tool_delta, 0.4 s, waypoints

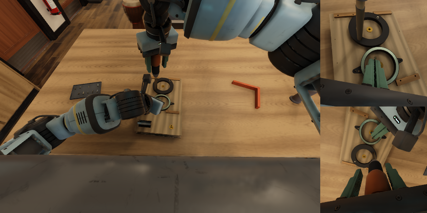R -13 281 344, -5 99 9, -90 -1 -43, 52. L -12 423 284, 34 75 57, 86 0 -51, 2. Base. Camera 472, 0 86 51, 100 0 0

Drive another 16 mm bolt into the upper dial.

R499498500500500565500 L489497511501496500498 B500500500
